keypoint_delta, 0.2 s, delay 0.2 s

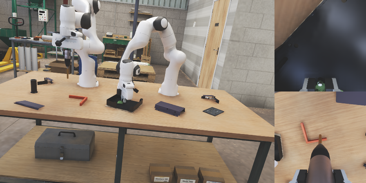R -420 198 1286, 0 100 0, -97 0 25, 37. L -45 498 1362, 0 100 0, 45 0 -90, 14. Camera 527, 3 30 95, 99 -10 0

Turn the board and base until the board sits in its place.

R500499500490500502510500497 L500500499490500501510500498
